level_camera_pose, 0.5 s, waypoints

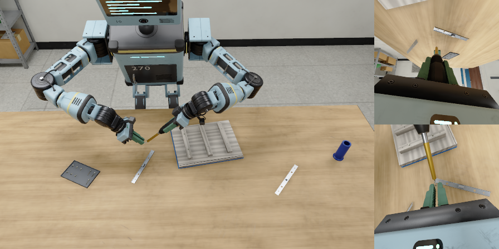R -208 1019 852, 63 78 3, 7 -2 -100, 7. L -84 934 858, -71 71 -2, -14 -17 -98, 29. Base. Camera 1871, 0 73 68, 100 0 0
R448755463563578503507498400007 L479733465429571498486483402029 B500500500

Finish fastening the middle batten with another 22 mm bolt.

R423757449539592502547482414009 L496724465449586500449469419000
